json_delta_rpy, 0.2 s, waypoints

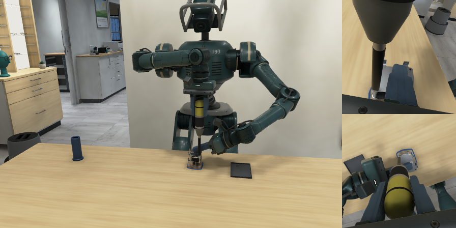R 510 18 234, 0 0 -100, -17 -99 0, 35. L 478 3 70, -15 -90 -42, -99 17 0, 0. Base. Camera 1529 115 530, -94 -19 -28, -19 98 -3

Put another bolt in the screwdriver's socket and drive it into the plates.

{"right": {"position": {"x": 0.0, "y": 0.0, "z": -6.0}, "rotation": {"roll": 0.0, "pitch": 0.1, "yaw": 0.0}, "grip": 0.00}, "left": {"position": {"x": 0.1, "y": 0.1, "z": -1.9}, "rotation": {"roll": 0.3, "pitch": 0.0, "yaw": 0.0}, "grip": 0.04}}
